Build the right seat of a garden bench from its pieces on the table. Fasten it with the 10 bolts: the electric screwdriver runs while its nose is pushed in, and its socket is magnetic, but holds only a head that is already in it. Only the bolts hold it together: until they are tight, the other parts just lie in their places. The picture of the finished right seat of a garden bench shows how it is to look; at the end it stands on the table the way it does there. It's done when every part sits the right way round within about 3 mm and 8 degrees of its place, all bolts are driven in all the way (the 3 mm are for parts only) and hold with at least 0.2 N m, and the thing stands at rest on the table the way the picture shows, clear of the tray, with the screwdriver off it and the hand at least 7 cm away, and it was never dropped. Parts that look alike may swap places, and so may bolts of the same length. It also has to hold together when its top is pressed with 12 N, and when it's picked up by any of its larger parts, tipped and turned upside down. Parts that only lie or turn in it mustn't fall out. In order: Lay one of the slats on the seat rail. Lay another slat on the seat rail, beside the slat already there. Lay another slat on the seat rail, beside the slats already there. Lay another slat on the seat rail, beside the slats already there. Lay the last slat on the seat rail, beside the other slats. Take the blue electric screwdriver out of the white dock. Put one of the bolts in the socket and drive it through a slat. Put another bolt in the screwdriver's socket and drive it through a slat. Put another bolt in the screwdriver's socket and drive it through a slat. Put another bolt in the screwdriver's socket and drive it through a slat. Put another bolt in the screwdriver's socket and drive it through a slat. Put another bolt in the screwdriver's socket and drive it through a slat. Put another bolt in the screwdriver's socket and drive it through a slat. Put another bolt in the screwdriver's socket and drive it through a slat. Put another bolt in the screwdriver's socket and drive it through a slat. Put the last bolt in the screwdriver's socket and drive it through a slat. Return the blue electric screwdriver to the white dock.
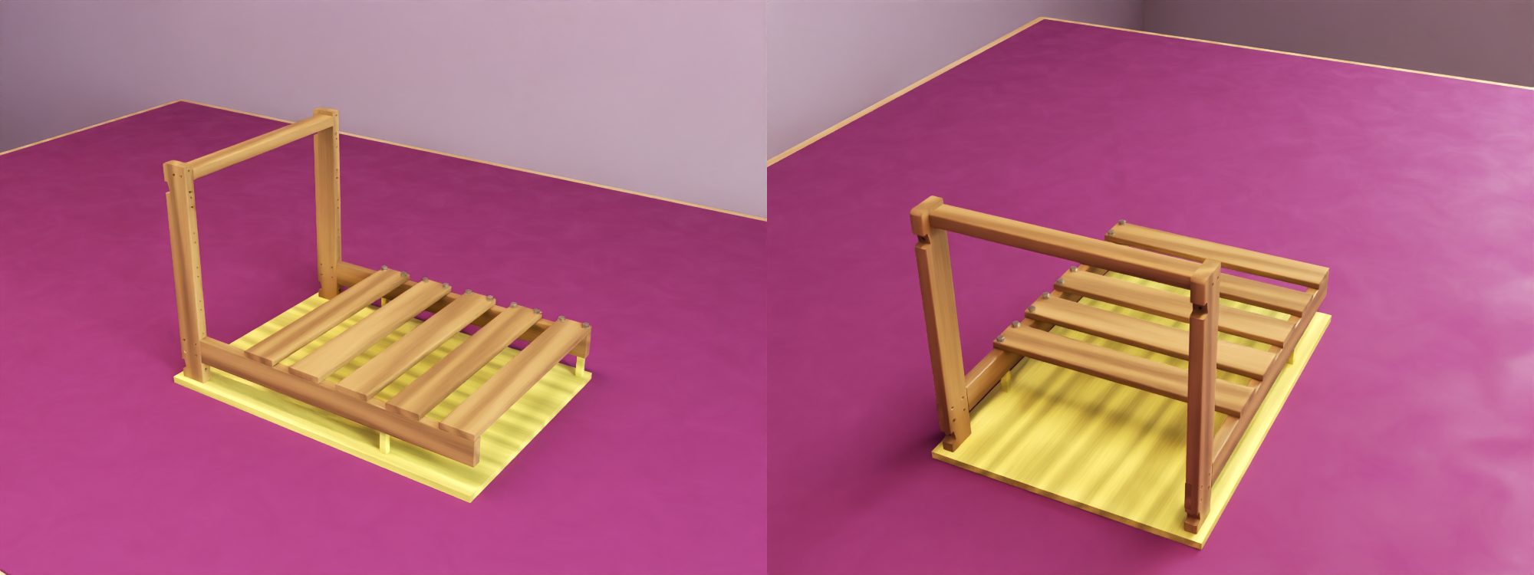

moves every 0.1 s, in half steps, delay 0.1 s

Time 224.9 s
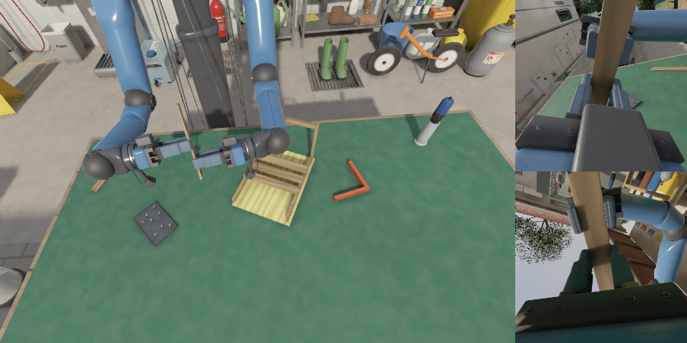C554 R445621362597499525479550584029e387636427 L445633355403500475478550584029e495635450

hold
hold
R494500500 L504500501
R486498499 L512500503
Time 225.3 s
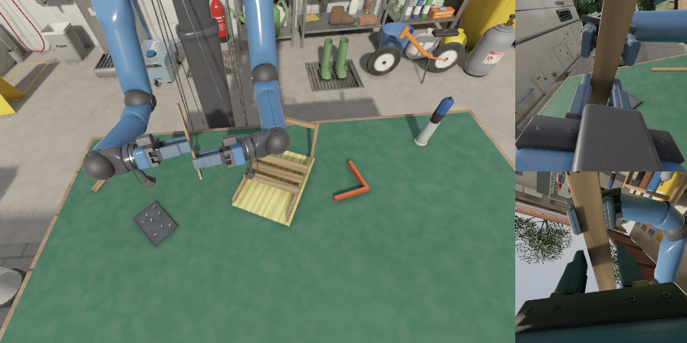C554 R445622362597499525479549584044e387636427 L445633355403500475478550584029e495635450

R476498496 L521504505
R467500492 L532510506501500496500
R458504496501500502512 L545524503502500482500
R450512502508500508500 L558542500504500466500
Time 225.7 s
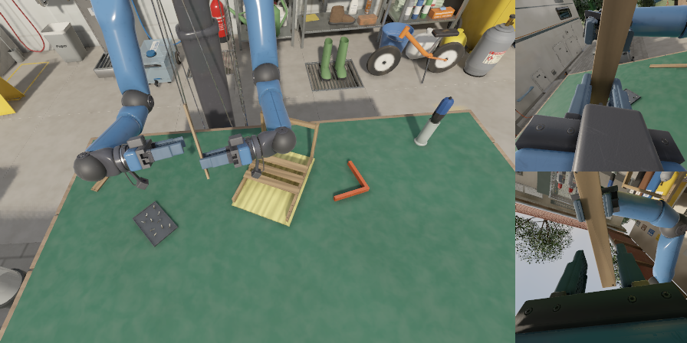C554 R439622361597499525479549584044e386636426 L450635356403503475480550584029e496635450

R441522512518504517500 L565556498508502452500
R432534524529508526500 L565562498510502445500
R426540531536516530500 L564562499511502441500
R427540529538528530500 L562558499509502438500
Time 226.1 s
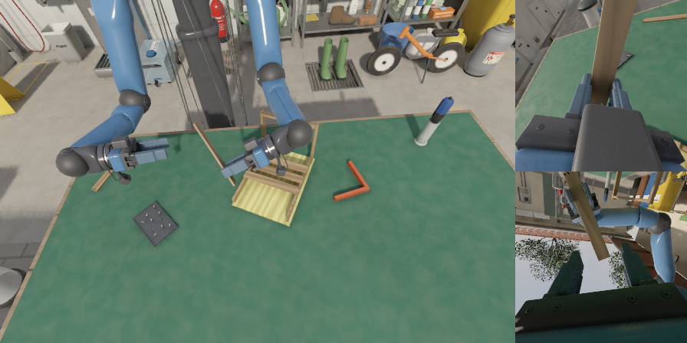C554 R425628365597510521477531592056e382637429 L465648356411539477499549587029e500633448

R432538526538536528500 L562554501509504438500
R434536525539538526500 L562554501511504439500
R436536523537540526500 L562554499513504439500
R435536519535542525500 L562554499513506439500
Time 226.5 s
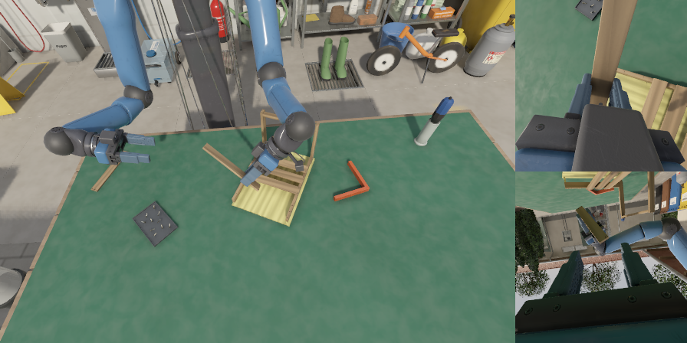C554 R410636370596528499501500600056e379641442 L479660356438576483521537591029e501630443

R435538519533544525500 L566554500513506439500
R437540521531546526500 L570554501513506441500
R435540523528546528500 L570554499512508443500
R432538524528544530500 L568552499513506450500
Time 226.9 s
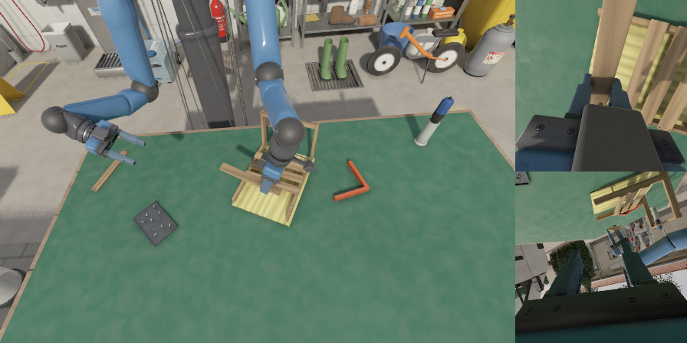C554 R396645375584549477537479591056e381643453 L494672356476597494536514592029e498627438

R432538524528544530500 L554550499510504461500
R430538526527544532500 L535550500505504479500
R427538527527544533500 L516544502500502492500
R427538527527544533500 L504536501499500498500
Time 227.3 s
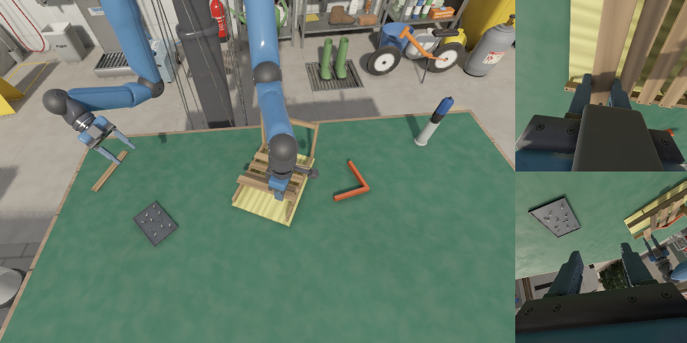C554 R380653380560572465570474567056e385644461 L505683355500600501541499591029e497625434

R429538530529544532500 L498524501
R428540532529544532500
R424540533530544530500
R423540534531546526500
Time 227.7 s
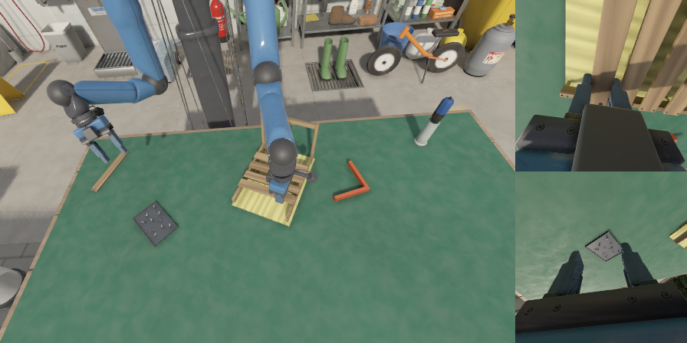C554 R364662387529590468593483534056e388644465 L505687356500600500541500591029e497625435

R422540538532546522500 L500500500
R419538542531548518500
R418538541529550516500
R418538541528548511500
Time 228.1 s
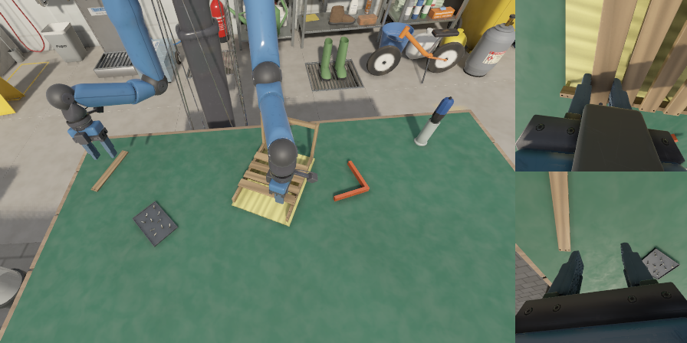C554 R346671396505598484600494495056e388644465 L505687356500600500541500591029e497625435

R432540534523538506500
R452544525518524500500
R472542514513514499500
R488534505
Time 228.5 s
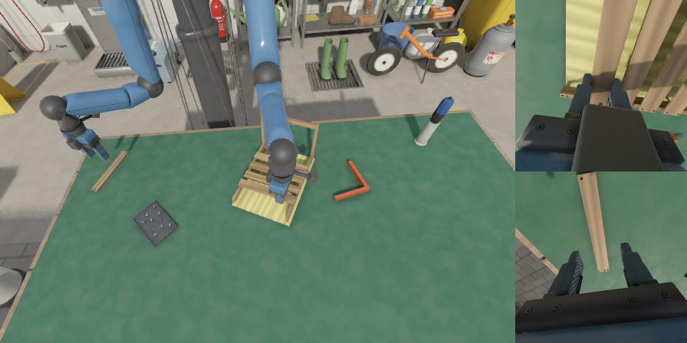C554 R333680403501600499595499470056e384644461 L505687356500600500541500591029e497625435

R500522500
hold
hold
hold
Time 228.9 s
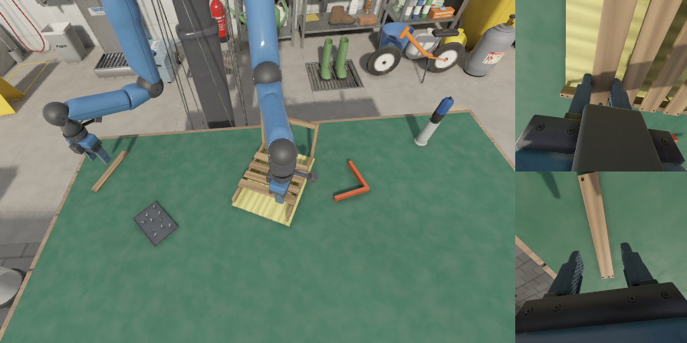C554 R333684403500600500595500468056e384644461 L505687356500600500541500591029e497625435

hold
hold
hold
R500500502
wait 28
L500500500
L498506501
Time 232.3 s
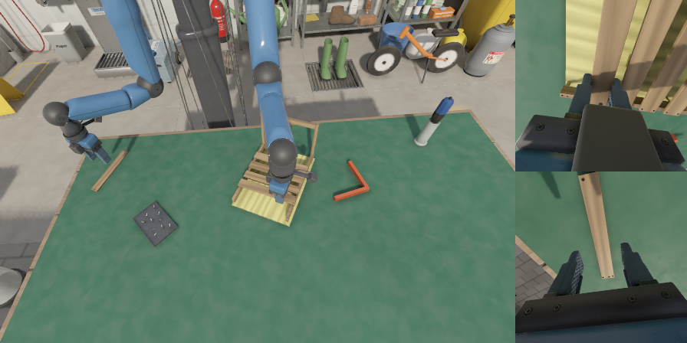C554 R333684403500600500595500468056e384644461 L505687356500600500541500591029e497625435

L496512501
L498514501
L500510500
L500508500
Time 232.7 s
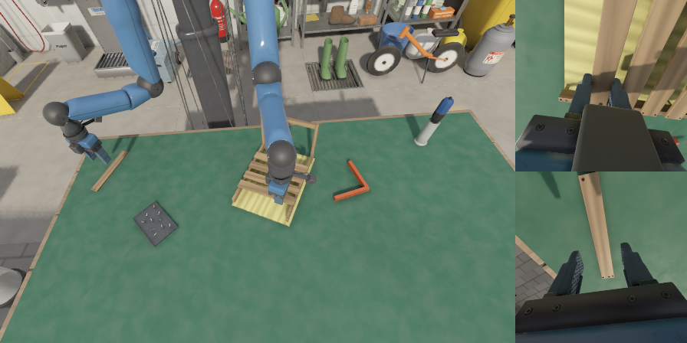C554 R333684403500600500595500468056e384644461 L504689356500600500541500591029e497625435

L500508500
L500506500500502498500
L500508500499504498500
L502508500499504498500
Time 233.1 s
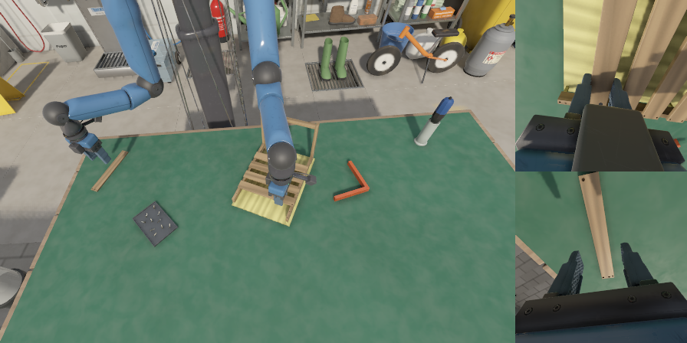C554 R333684403500600500595500468056e384644461 L504690356500600501541499591029e497625435

R500500498
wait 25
L500508500500504498500
hold
hold
hold
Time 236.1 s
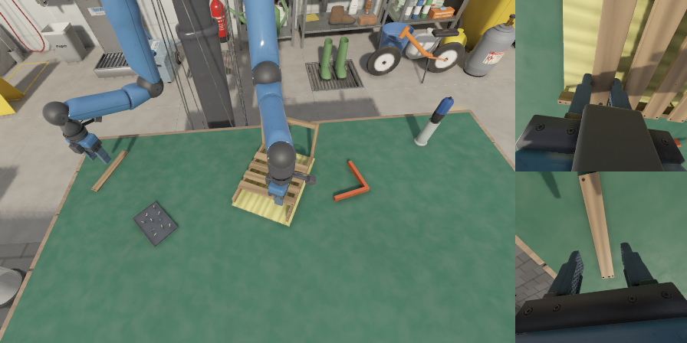C554 R333684403500600500595500468056e384644461 L504690356500600500541500591029e497625435

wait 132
R500500498500500500494
R500508498 L500506500
R502520500 L500502500500500500515
R502536500 L500500500500500500509
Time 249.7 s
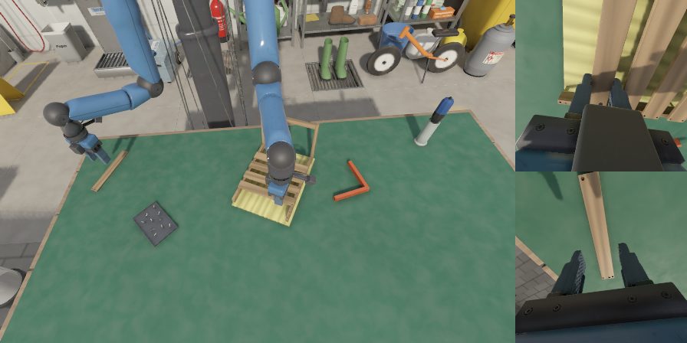C554 R333685403500600500595500468050e384644461 L504690356500600500542500591029e497625435

R500554500
R498556501
R498548501
R498538500
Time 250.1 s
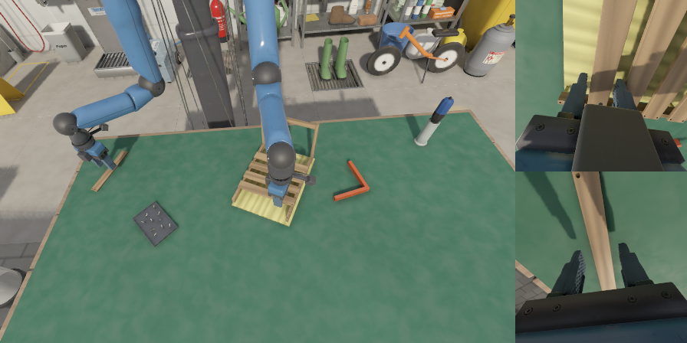C554 R333696403501600501595500468050e385644462 L504690356500600500542500591038e496625435

R500530500
R500518500
hold
hold
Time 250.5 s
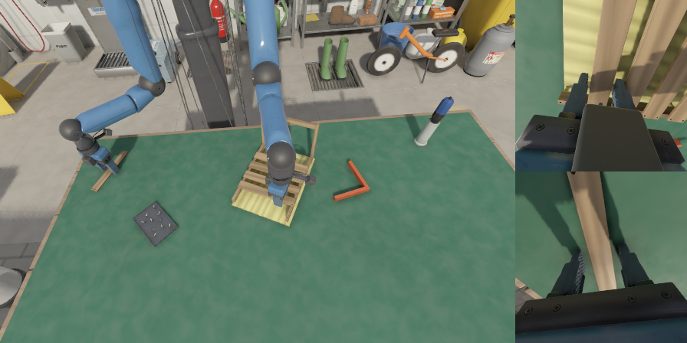C554 R332702403500600500595500468050e386644463 L504690356500600500542500591038e496625435

R500500502500502500460
R500500502500502500460
R500500500500500500460
R500500500500500500460
R500500500500500500470
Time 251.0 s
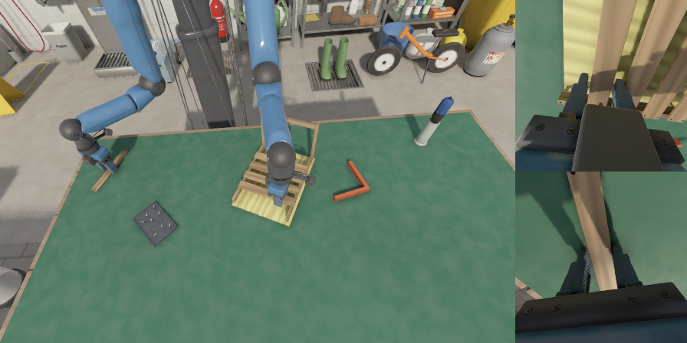C554 R332702403500600500595500467030e386644463 L504690356500600500542500591038e496625435

hold
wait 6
R500496500 L500494500
R500488500 L500486500
R502476500 L500476502
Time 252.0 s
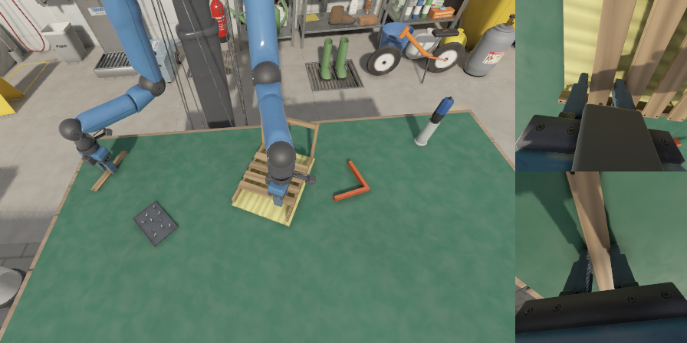C554 R332701403500600500595500467029e386644463 L504689356500600500542500591038e496625435

R504462501 L500466502
R515452498501498496500 L497458503500500502508
R535448492502496490500 L493450502499502504500
R555446485500494485500 L480442505497508512500
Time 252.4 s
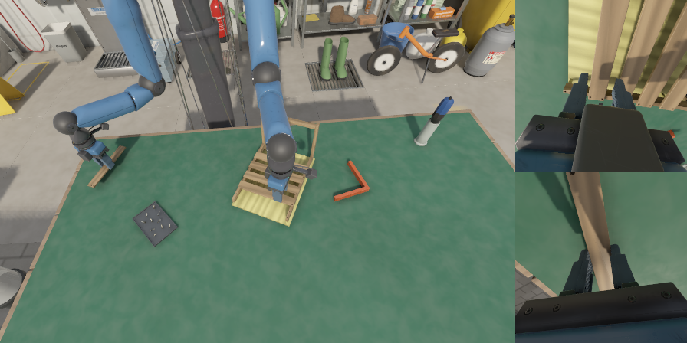C554 R335692403502600501595498469029e386644463 L504681356499600500542501591038e496626436

R571444481491492485500 L461434507494514525500
R581440479483492485500 L450430510489522536500
R584438476475494484500 L445424513484526546500
R585438474470496478500 L443424513480528549500
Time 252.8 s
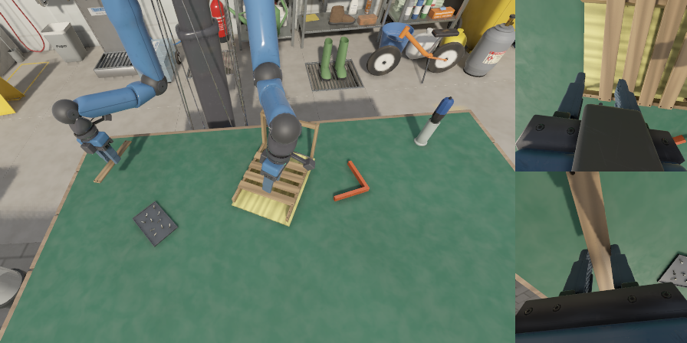C554 R351680398512599493596486475029e387644465 L495667358478597494552517584046e497627438

R587436474468498469500 L444428511478528548500
R590434471468498461500 L446430511474526547500
R590434469473500452500 L446428509471526549500
R592432469479498443500 L447428507469524548500
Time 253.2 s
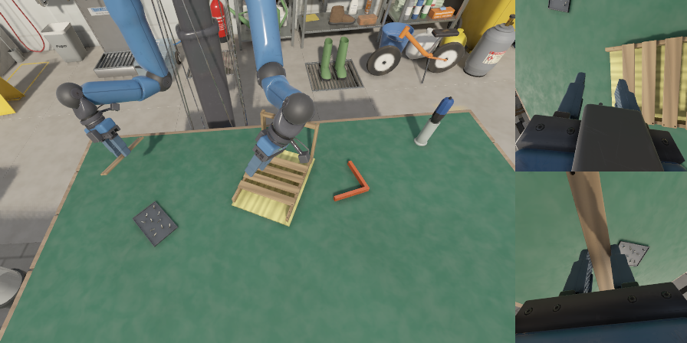C554 R370665392535589471589459482029e391644470 L483651361444582485556550567046e500630442

R591430473484496438500 L449426508468522548500
R590428477491492436500 L450426510466518547500
R587428481499488436500 L451424508464516547500
R587428482507480440500 L450422510462514544500
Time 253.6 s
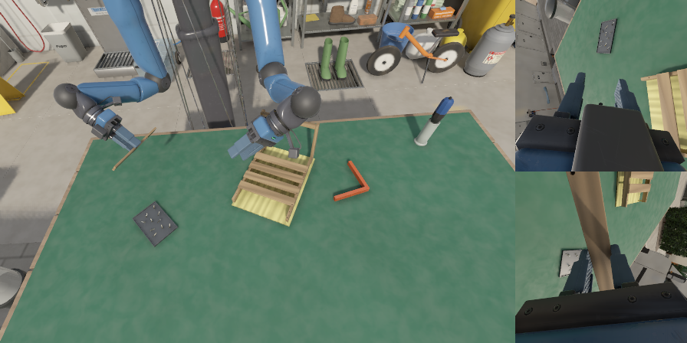C554 R390650387571562467563423490029e390644469 L471635362418553479542581542046e502632446

R584426484509472447500 L450418512460512544500
R582426485510468453500 L449414514460508544500
R582426485512464460500 L451414515463506542500
R581428487510460467500 L451424513471504534500
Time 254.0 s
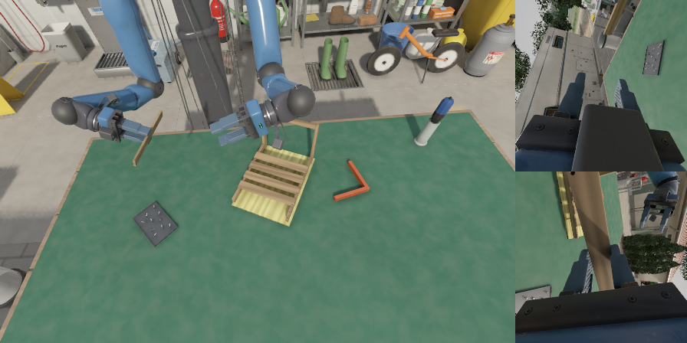C554 R409634384594533489532406494029e385644460 L460617365404518477515598512046e500635451

R581430489506458475500 L451448504482500522500
R581432487501462478500 L457470500491500512500
R579434482499470479500 L466490496497500505500
R575438482499480479500 L478498497
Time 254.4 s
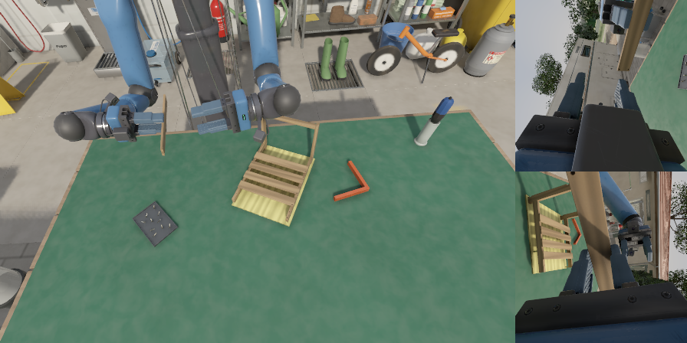C554 R426619381597515519516401498029e383642445 L450607366403502477502600500046e497636453

R570442483500492477500 L492500498
R555452485499500481500
R535466490499502487500
R520480495500500492500
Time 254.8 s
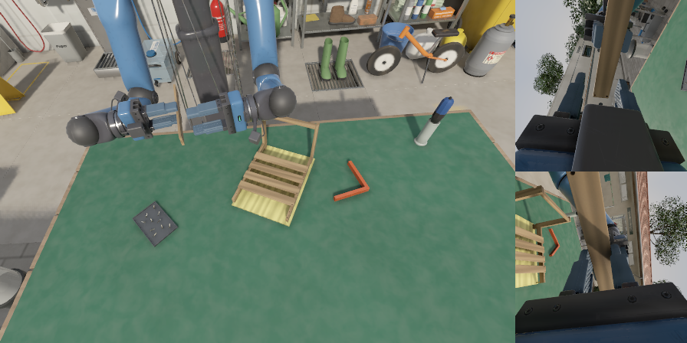C554 R440608378597502525502400500029e385640437 L448607366403501476501600500046e496636453

hold
hold
hold
hold
hold
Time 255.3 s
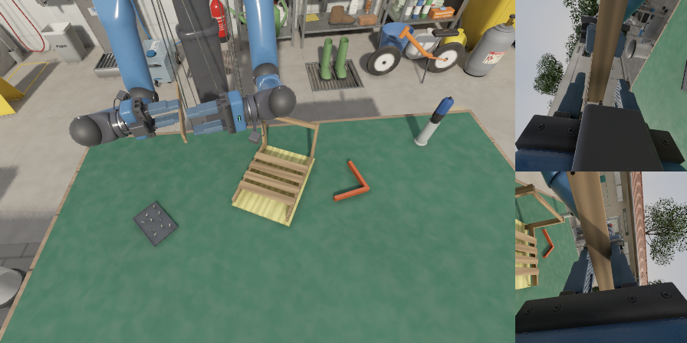C554 R441606377597500525500400499029e386640436 L448607366403501476501600500046e496636453

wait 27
L492498498
L481498495
L473498491500500502500
L474496487500500502460
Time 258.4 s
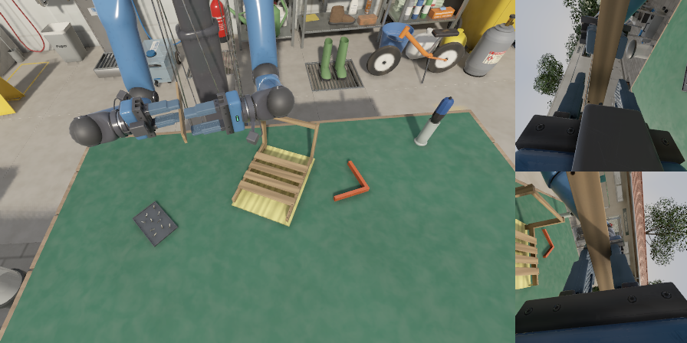C554 R441606377597500525500400499029e386640436 L446607365403501477501600500046e495636453

L480496491500500500460
L493498496500500500460
hold
hold
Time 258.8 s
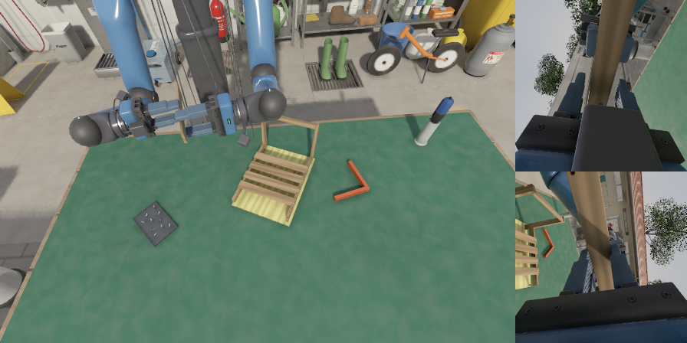C554 R441606377597500525500400499029e386640436 L442607363403500477500600499046e494635451

L500500500500500500465
R500498500500500500515
hold
hold
hold
